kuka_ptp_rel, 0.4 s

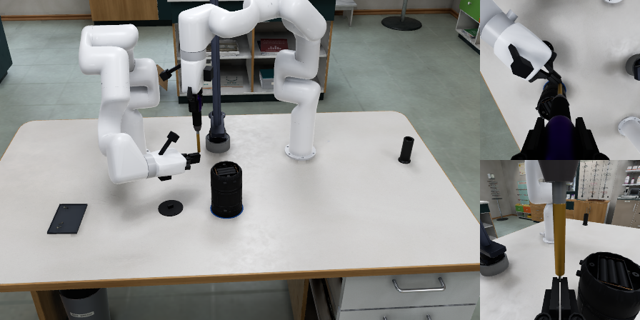R joints 8 16 -5 131 62 96 -151, 358 -89 183, -50 85 -18, 86 51 0, 2. L joints 25 4 31 87 -2 90 131, 345 -70 385, 0 0 -100, -96 27 0, 35. Camera 1772 -24 1119, -83 5 -56, 6 100 0

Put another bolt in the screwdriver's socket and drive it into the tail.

R: GRIP(0.0)
L: PTP_REL {A1 0.54, A2 0.00, A3 -0.68, A4 0.15, A5 0.07, A6 -0.22, A7 14.97}
L: GRIP(0.0)
